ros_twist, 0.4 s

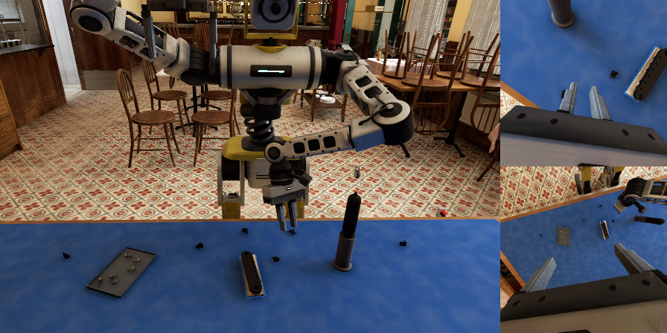R 347 -206 516, 0 0 -100, 0 100 0, 110. L 316 46 60, 31 16 -94, 45 -89 0, 25. Base. Camera 1024 -98 588, -90 4 -44, 4 100 2

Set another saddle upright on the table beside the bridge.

right_twist: {linear: {x: 0.000, y: 0.000, z: 0.000}, angular: {x: 0.00, y: 0.00, z: 0.00}}
right_gripper: {position: 0.110}
left_twist: {linear: {x: -0.077, y: 0.046, z: -0.037}, angular: {x: -0.35, y: 0.65, z: 0.13}}
left_gripper: {position: 0.025}
cmd_vel: {linear: {x: 0.000, y: 0.000}, angular: {z: 0.000}}
